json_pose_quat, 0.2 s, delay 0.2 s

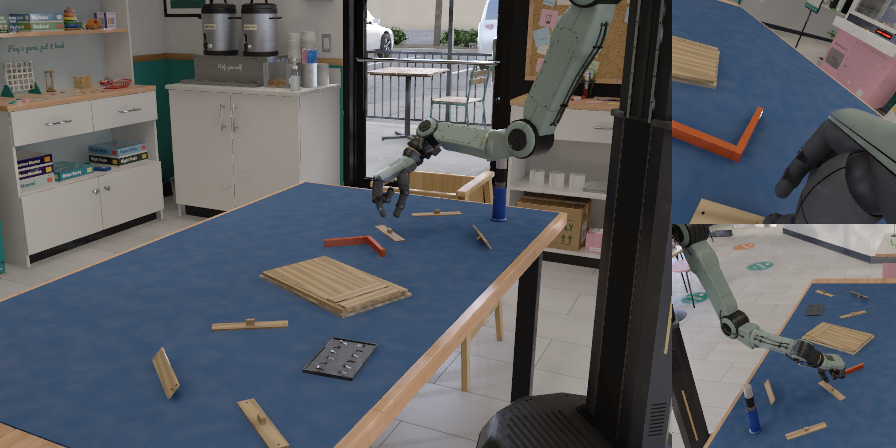R 453 -376 67, 8 23 -97, 100 -7 6, 8, tips 19 36 149, 21 75 150, 8 53 90, -14 48 79. Base. Camera 1036 1624 637, -20 -94 -28, -98 21 -1
{"arm": {"position": [0.453, -0.376, 0.067], "rotation": [0.058, -0.723, -0.681, -0.107], "gripper": 0.008, "thumb": [0.019, 0.036, 0.149], "index": [0.021, 0.075, 0.150], "middle": [0.008, 0.053, 0.090], "ring": [-0.014, 0.048, 0.079]}, "base": [0.000, 0.000, 0.000]}

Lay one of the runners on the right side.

{"arm": {"position": [0.452, -0.375, 0.063], "rotation": [0.058, -0.722, -0.681, -0.107], "gripper": 0.009, "thumb": [0.019, 0.037, 0.148], "middle": [0.008, 0.053, 0.089]}}
